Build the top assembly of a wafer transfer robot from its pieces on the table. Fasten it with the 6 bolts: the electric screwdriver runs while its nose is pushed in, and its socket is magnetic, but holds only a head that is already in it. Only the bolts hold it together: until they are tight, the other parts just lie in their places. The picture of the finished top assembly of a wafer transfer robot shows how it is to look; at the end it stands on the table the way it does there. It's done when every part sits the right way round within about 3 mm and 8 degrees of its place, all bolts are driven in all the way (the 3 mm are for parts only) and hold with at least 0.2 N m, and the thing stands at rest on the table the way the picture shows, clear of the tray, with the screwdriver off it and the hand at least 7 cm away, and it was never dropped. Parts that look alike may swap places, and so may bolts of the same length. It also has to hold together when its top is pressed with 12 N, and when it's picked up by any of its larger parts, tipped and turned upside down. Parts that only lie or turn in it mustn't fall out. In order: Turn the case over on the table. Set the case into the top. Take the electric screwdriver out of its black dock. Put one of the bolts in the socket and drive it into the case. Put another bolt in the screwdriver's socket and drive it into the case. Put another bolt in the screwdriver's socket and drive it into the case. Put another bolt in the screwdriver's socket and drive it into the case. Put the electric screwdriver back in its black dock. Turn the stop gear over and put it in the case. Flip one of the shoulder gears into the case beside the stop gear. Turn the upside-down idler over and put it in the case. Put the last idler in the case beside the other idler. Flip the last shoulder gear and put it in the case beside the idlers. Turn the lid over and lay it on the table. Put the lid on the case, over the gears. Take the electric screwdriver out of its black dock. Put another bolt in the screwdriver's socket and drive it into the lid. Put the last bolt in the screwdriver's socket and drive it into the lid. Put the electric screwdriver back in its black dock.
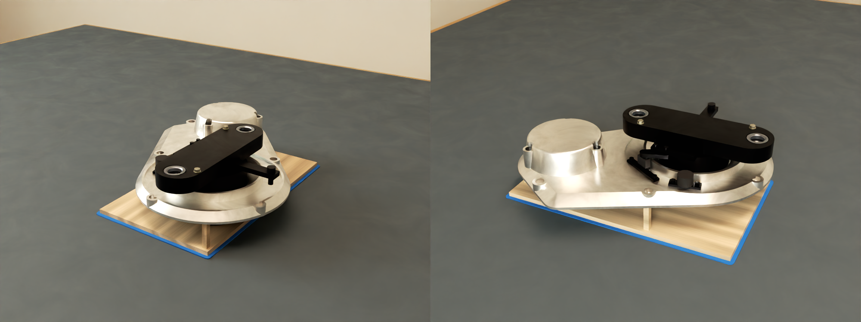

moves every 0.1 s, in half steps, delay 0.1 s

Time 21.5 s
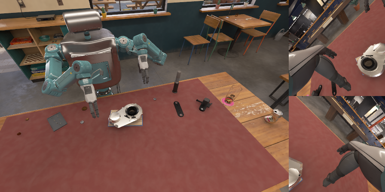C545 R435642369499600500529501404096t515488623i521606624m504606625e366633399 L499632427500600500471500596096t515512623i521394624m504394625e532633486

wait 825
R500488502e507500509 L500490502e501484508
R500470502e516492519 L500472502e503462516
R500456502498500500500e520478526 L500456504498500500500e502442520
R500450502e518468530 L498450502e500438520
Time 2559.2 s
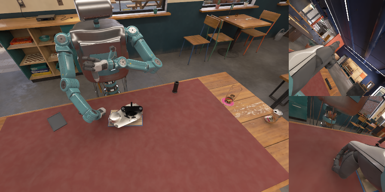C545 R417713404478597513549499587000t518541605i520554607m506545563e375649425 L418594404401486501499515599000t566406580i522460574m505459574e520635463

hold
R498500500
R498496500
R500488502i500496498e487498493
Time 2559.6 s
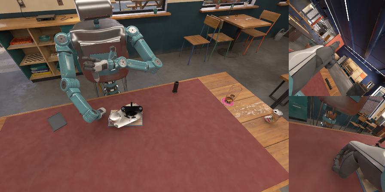C545 R417713404477596513549500587000t518541605i520554607m506545563e375649425 L418594404401486501499514599000t566406580i522460574m505459574e520635463

R500482502
R500476500e481492488
R500472500
R500478500
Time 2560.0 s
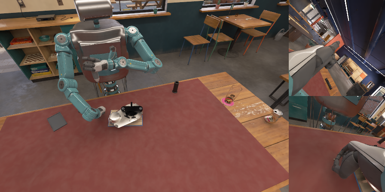C545 R417709404477596513548500587000t518541605i519554607m506545563e372649423 L418594404401486501499514599000t566406580i522460574m505459574e520635463

Re494492496
hold
hold
hold
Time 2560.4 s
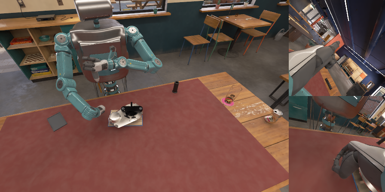C545 R417707405477596513548500587000t518541605i519554607m506545563e370647422 L418594404401486501499515599000t566406580i522460574m505459574e520635463

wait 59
Rt501504498
hold
hold
hold
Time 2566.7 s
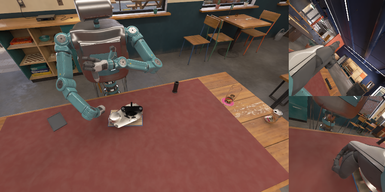C545 R417707405477596513549500587000t518541605i519554607m506545563e370647422 L418594404401486501499514599000t566406580i522460574m505459574e520635463

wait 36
R498496498502502500500
R498486496504506498500 L496500498
R497480494506514495500 L494500497
R497482494511522493500 L494500497
R495484494515526493500 L494500497
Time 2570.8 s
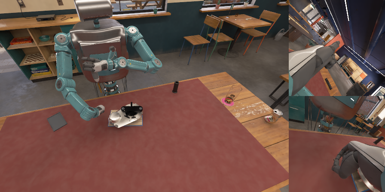C545 R417704404479596517553497585000t518541605i519554607m506545563e369647422 L417594404401486501499515599000t566405580i522460574m505459574e519635463

R495482492517530491500 L494500496
R493482489517532489500 L494500496500498500500
R491484491517534489500 L492500495
R491484489519534490500 L491500493500498500500
